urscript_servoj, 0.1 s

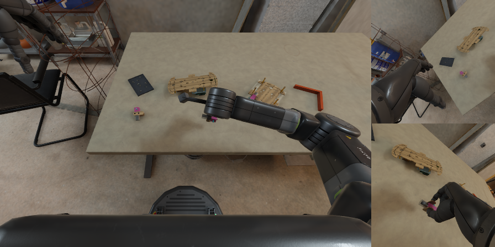R joints 60 32 -72 121 27 -104 87, 437 -97 102, 0 0 -100, 97 -24 0, 10, tips 15 30 124, 15 65 125, 6 45 63, -10 43 56, -22 42 51. L joints 85 70 -40 116 85 -98 31, 412 329 387, 0 0 -100, -98 17 0, 96, tips 15 12 123, 21 -106 124, 4 -106 125, -13 -107 122, -28 -104 102. Torso joints 272. Base. Head 0 55. Camera 91 2 587, 53 0 -85, 0 -100 0
servoj([1.0507, 0.5499, -1.2623, 2.1085, 0.4710, -1.8185, 1.5160]) # right
rq_move(229) # right
set_thumb([0.015, 0.030, 0.124]) # right
set_index([0.015, 0.065, 0.125]) # right
set_middle([0.006, 0.045, 0.063]) # right
set_ring([-0.010, 0.043, 0.056]) # right
set_little([-0.022, 0.042, 0.051]) # right
servoj([1.4796, 1.2298, -0.6913, 2.0231, 1.4844, -1.7175, 0.5379]) # left
rq_move(0) # left
set_thumb([0.015, 0.012, 0.123]) # left
set_index([0.021, -0.106, 0.124]) # left
set_middle([0.004, -0.106, 0.125]) # left
set_ring([-0.013, -0.107, 0.122]) # left
set_little([-0.028, -0.104, 0.102]) # left
set_torso([0.272])
set_base([0.000, 0.000, 0.0000])
set_head([0.0013, 0.9586])

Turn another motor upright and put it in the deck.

servoj([1.0927, 0.5377, -1.2137, 2.1284, 0.5312, -1.8799, 1.4954]) # right
rq_move(255) # right
set_thumb([0.016, 0.040, 0.121]) # right
set_index([0.017, 0.054, 0.123]) # right
set_little([-0.021, 0.042, 0.051]) # right
set_base([0.000, 0.000, -0.0001])
